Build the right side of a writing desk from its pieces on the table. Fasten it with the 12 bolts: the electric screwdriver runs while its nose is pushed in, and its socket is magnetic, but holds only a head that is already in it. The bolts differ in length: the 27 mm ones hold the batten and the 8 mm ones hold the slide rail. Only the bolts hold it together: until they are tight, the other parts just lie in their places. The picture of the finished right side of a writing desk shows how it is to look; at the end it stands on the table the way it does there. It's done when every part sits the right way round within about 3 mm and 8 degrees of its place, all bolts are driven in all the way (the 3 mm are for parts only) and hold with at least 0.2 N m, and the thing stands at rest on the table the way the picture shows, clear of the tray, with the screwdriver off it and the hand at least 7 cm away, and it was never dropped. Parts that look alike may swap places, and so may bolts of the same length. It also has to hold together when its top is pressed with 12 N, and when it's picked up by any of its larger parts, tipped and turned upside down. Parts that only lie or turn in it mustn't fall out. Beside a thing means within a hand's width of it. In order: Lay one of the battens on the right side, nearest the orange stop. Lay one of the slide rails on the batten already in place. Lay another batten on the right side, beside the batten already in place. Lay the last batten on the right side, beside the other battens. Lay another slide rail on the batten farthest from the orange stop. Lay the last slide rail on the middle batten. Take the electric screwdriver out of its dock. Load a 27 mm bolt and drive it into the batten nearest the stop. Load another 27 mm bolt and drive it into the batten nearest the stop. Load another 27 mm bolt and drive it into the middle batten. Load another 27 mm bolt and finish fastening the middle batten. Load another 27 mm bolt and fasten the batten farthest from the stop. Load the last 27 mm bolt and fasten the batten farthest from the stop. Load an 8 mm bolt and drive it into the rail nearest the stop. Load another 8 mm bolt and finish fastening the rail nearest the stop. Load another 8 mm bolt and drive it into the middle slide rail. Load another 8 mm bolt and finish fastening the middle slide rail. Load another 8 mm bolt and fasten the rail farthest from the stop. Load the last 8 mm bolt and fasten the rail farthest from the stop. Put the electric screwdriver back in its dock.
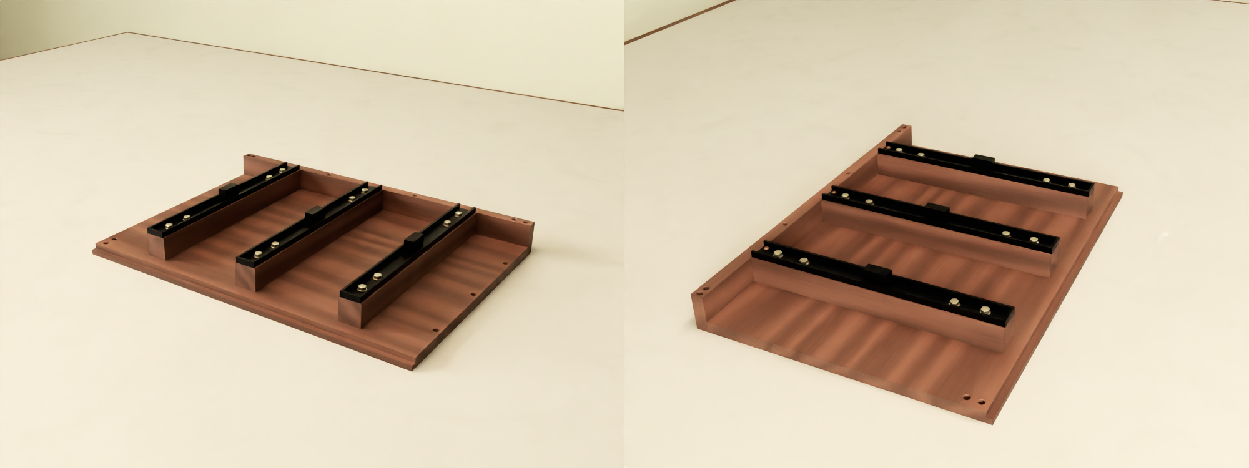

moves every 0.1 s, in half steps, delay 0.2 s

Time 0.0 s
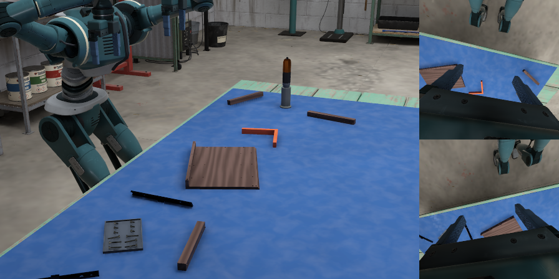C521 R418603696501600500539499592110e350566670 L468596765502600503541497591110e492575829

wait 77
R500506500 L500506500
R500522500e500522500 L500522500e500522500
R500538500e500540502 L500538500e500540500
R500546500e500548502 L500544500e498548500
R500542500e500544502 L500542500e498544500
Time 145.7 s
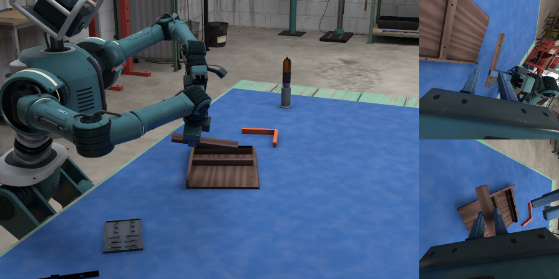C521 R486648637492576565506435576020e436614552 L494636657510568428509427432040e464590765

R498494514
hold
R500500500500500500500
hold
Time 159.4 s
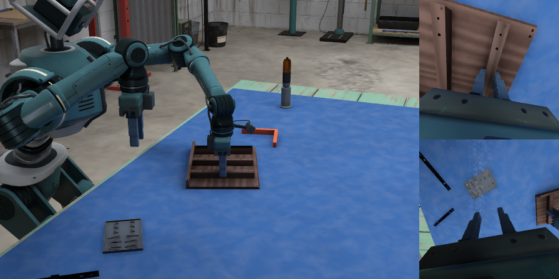C521 R456623568501600501510499600038e397599533 L509680642500600497495497400018e479599704

hold
hold
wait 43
R500500498500504500522 L500502500500500500514
R503502491500514500500 L500502502
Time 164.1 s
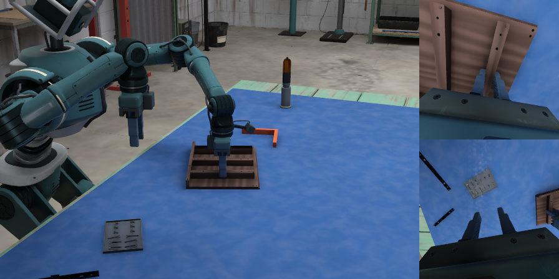C521 R456623568501600501510499600038e397599533 L509680642500600497495497400018e479599705

R505506481500530498500
R508514464498552498500
R510518450498572498500 L500498498
R510522443500584498500
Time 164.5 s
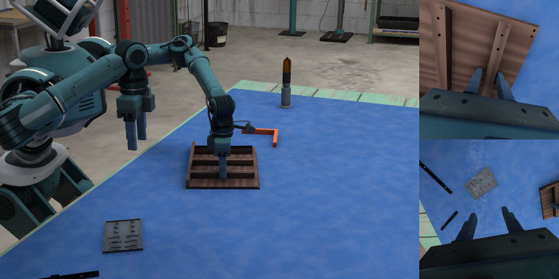C521 R457624565502600500526500596059e396600533 L509681642500600497495497400032e479599705

R510524439500590498500
R509524437500590498500 L502496500
R509526437499590496500 L502490500
R512524439499590496500e487502498 L498476500
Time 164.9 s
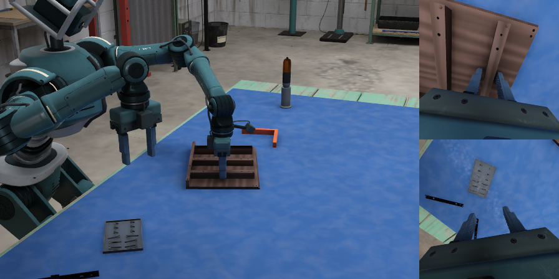C521 R460629552502600498580500560060e393603532 L509680642500600497495497400032e479599705

R512522441499590496500 L497462505
R512522441499592496500 L496452515
R512524441499592496500 L493448528
R513524437499592496500 L490448548
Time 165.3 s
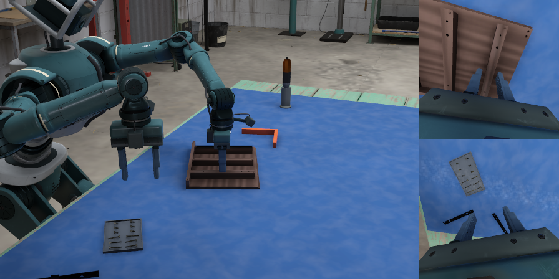C521 R463635538502600497600498495060e390604532 L509674643500600497495497400032e479596706

R513522437499590494500 L485452566
R514524439501592494500 L481454578
R514524439501592494500 L478456583
R514522439501590494500e513496502 L478458585502500502500
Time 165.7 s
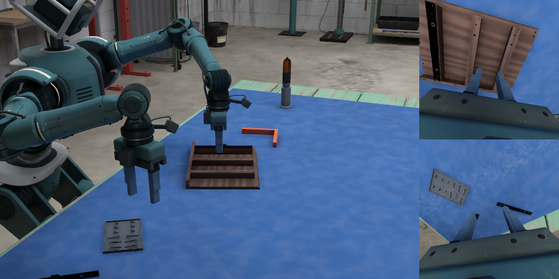C521 R466640524502600496572495431060e391606531 L507663655500600497495497400032e478587718

R514522439501590494500 L479458587
R514524439501592494500 L479456587e463472581
R512526439501592494500 L479454589
R511524437501590492500e523498504 L481454587
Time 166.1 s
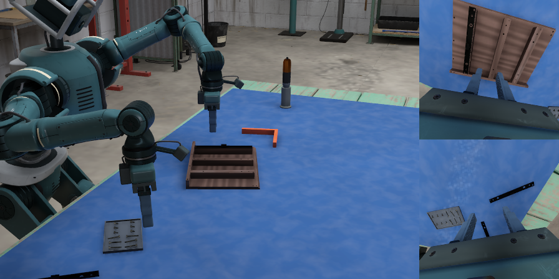C521 R468645509503600496510495401060e393605532 L502653674500600497495497400032e474580737

R514522439501590492500 L481454587
R514522439503592491500 L481454587
R512522441503588491500 L480456585
R511522447501578494500 L478456585
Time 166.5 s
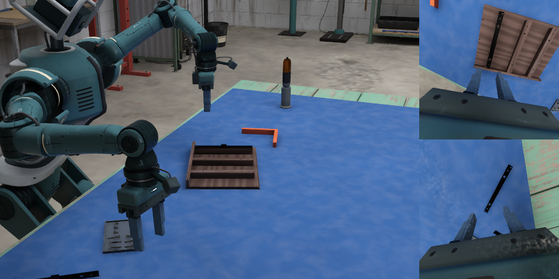C521 R470651495504600495443498418060e400606533 L498643693500600497495497400032e464576755

R511522456501564494500 L477454587
R507520470499542496500 L479456587
R503518483500522498500 L480456585e446518554
R503512493500508498500 L483460578
